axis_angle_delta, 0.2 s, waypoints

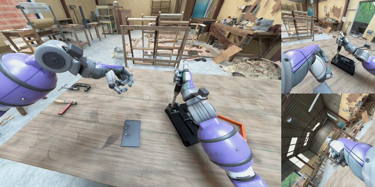R 602 -48 299, 49 86 13, 85 -51 14, 0, tips 54 100 78, 22 35 61, 5 32 59, -11 29 55. L 445 106 287, -18 -62 -76, -95 30 -2, 6, tips 18 -32 106, 18 -62 108, 7 -44 74, -10 -41 66. Base. Head 10 42. Camera 182 15 515, 73 13 -67, 18 -98 0

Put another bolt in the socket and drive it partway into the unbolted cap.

right position: 0.0 -0.1 0.0; rotation: -0.94 0.31 -0.15 0.2; thumb: 0.0 0.0 0.0; index: 0.0 0.2 -0.2; middle: 0.0 0.5 -0.3; ring: 0.0 0.3 -0.4
left position: 0.0 0.0 0.0; gripper: 0.6; thumb: 0.0 0.0 0.0; index: 0.0 0.0 0.0; middle: 0.0 0.0 -0.1; ring: 0.0 0.0 0.0
base: 0.0 0.0 0.0
